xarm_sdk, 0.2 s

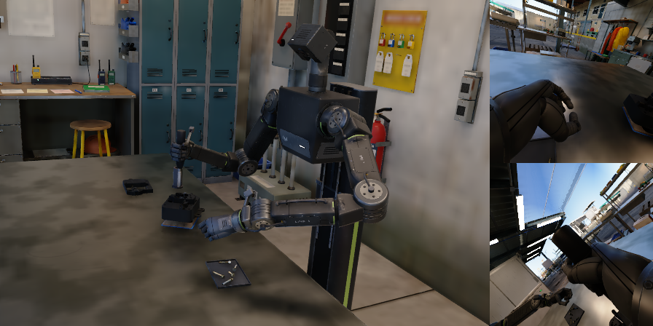R 475 -122 263, -25 97 6, 95 24 18, 0, tips 31 54 86, 16 29 61, 5 27 61, -8 24 59, -18 23 58. L 512 181 106, 0 -80 -60, -100 2 -2, 1, tips 15 -29 90, 16 -50 92, 6 -37 62, -8 -33 55, -18 -33 50. Base. Camera 1020 1390 699, -43 -86 -28, -90 43 6
right.set_servo_cartesian([474.6, -121.5, 262.9, 69.8, -79.2, -145.4])
right.set_gripper_position(0)
right.move_thumb(30.8, 54.1, 86.0)
right.move_index(16.4, 28.9, 61.1)
right.move_middle(4.6, 27.5, 61.0)
right.move_ring(-7.6, 23.7, 58.5)
right.move_little(-17.9, 22.9, 57.6)
left.set_servo_cartesian([512.4, 180.8, 105.5, -178.2, -53.3, -92.4])
left.set_gripper_position(15)
left.move_thumb(14.6, -29.2, 90.0)
left.move_index(15.6, -49.9, 91.7)
left.move_middle(5.6, -36.6, 62.0)
left.move_ring(-8.3, -33.4, 55.3)
left.move_little(-17.6, -33.2, 49.8)
base.move(0.0, 0.0, 0.0)

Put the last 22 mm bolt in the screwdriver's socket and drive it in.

right.set_servo_cartesian([474.5, -121.7, 263.4, 70.9, -79.3, -146.6])
right.move_thumb(28.2, 62.9, 80.1)
right.move_index(17.7, 38.0, 42.2)
right.move_middle(3.8, 38.5, 46.0)
right.move_ring(-9.3, 36.5, 43.3)
right.move_little(-19.6, 34.0, 37.6)
left.set_servo_cartesian([506.3, 205.9, 92.4, -178.4, -41.1, -93.3])
left.set_gripper_position(18)
left.move_thumb(14.6, -29.1, 90.1)
left.move_index(15.7, -50.3, 91.6)
left.move_middle(5.6, -36.6, 62.1)
left.move_ring(-8.3, -33.4, 55.5)
left.move_little(-17.5, -33.2, 49.2)
